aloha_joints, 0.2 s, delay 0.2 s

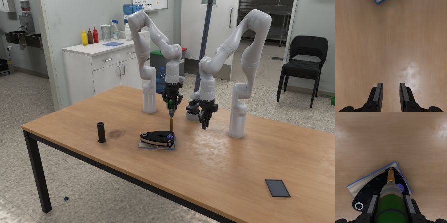R joints 23 29 -45 95 23 65 105, 319 19 215, 0 0 -100, 0 100 0, 35. L joints -31 19 -54 116 19 54 57, 380 260 191, 0 0 -100, -100 0 0, 24. Camera 1561 783 844, -77 -49 -42, -54 84 0
[-0.537, 0.339, -0.943, 2.031, 0.338, 0.935, 0.990, 0.28, 0.405, 0.511, -0.792, 1.665, 0.398, 1.136, 1.834, 0.41]

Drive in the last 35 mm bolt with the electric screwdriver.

[-0.537, 0.340, -0.943, 2.030, 0.338, 0.936, 0.990, 0.28, 0.404, 0.515, -0.788, 1.684, 0.404, 1.112, 1.828, 0.00]
